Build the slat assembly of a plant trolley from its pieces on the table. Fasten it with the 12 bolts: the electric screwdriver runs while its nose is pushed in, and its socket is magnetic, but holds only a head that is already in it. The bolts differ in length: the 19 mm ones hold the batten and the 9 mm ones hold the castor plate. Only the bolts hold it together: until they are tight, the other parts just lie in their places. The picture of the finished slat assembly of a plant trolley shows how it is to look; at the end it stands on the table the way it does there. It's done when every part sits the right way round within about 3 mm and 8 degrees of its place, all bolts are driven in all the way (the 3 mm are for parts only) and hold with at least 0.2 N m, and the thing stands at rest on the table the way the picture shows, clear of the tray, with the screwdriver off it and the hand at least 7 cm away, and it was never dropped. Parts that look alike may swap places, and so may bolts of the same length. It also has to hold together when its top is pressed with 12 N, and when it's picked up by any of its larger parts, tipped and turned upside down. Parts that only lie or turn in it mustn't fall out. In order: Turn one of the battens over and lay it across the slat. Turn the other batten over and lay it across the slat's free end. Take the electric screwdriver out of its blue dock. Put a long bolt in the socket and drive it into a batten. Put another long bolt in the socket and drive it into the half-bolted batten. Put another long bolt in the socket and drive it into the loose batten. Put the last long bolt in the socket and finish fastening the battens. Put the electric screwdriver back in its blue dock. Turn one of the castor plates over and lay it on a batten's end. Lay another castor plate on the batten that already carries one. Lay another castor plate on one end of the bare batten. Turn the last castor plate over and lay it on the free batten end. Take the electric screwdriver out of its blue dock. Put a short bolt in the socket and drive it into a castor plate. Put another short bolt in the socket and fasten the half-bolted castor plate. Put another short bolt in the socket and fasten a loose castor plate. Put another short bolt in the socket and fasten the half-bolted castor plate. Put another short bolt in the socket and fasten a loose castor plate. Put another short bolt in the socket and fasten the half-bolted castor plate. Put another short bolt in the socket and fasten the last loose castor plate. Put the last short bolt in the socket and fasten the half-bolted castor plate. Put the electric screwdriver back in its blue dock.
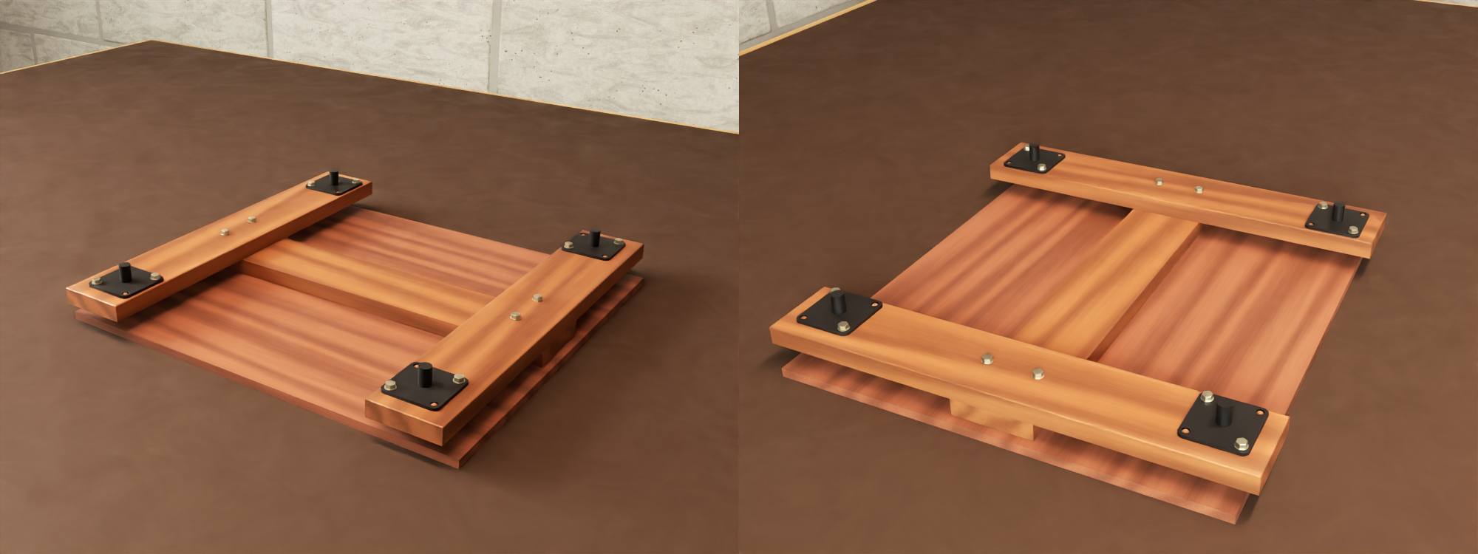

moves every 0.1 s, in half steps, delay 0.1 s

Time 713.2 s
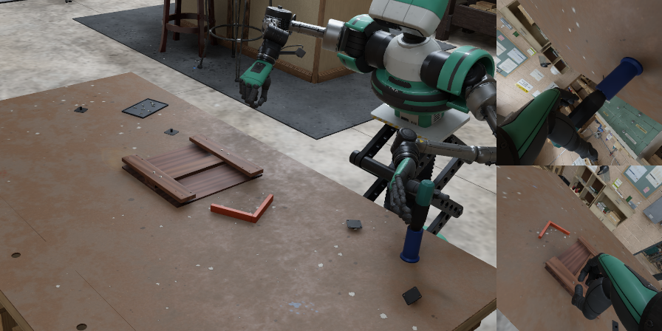C528 R517694714501600500442500418000t518536606i519558608m506543574r490540566l479539559e534657819 L614699589553513416584475549096t516512623i521394624m504393625r487393621l472396602e691692653

L456474574
L466454557
L478432536
L489434519
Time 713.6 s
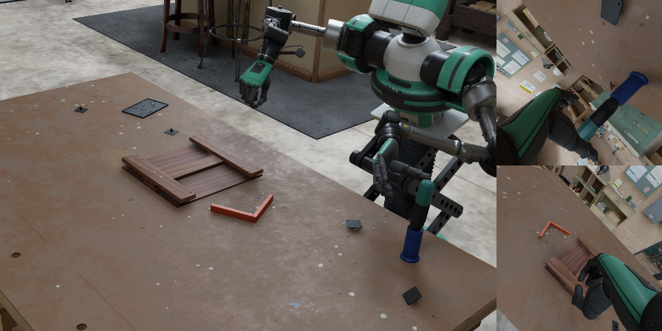C528 R517694714502600500442501418000t518536606i519558608m506543574r490540566l479539559e534658819 L606691602553512416584475549096t516512623i521394624m504393625r487393621l472396602e682695652

L495452509
L498474503
hold
L500498500
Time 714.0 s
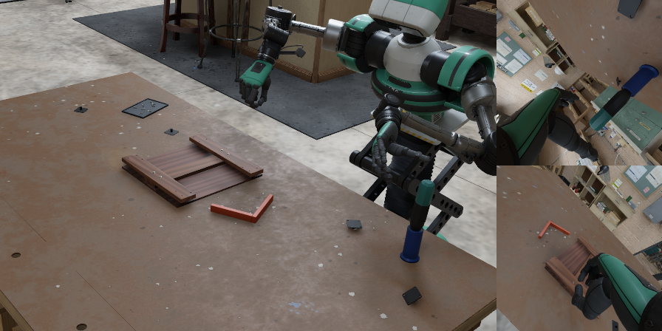C528 R517694714501600499442500418000t518536606i519558608m506543574r490540566l479539559e534657819 L604683604553513416583475549096t516512623i521394624m504393625r487393621l472396602e678693651

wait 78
Li499500500m500501500
Li498500500m500512501r500507501l500501500
Li496500500m500544488r500533498l501518506
Li495500500m501558464r502561474l505548500
Lm502543455r502554453l507561475
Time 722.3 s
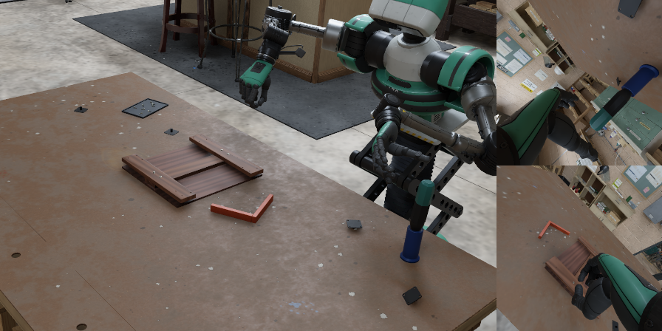C528 R517694714501600499442500418000t518536606i519558608m506543574r490540566l479539559e534657819 L604683604553513416583475549094t516512623i519394624m504412624r487406623l472401605e677693651

Lm502518466r504529450l506543453
Ll503516462
Lm500502493l500500481
Lr500500497
